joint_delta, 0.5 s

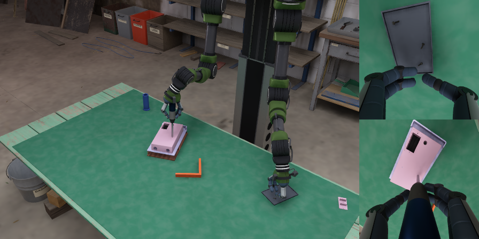R joints -18 4 110 -29 -86 -138, 517 -133 230, 0 0 -100, -87 49 0, 26, tips 0 -24 144, 12 18 146, -12 19 146. L joints 33 9 74 -13 -51 -149, 480 490 44, 0 -13 -99, 54 84 -11, 9, tips 0 14 129, 12 -12 131, -12 -13 131. Torso joints 735. Base. Camera 1633 965 1231, -61 -57 -55, -68 73 -1

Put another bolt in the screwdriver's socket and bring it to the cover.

R507498503504502494485t500519494i500481492m500485494 L500500500500500500499t500500500i500500500m500501500 B500500500
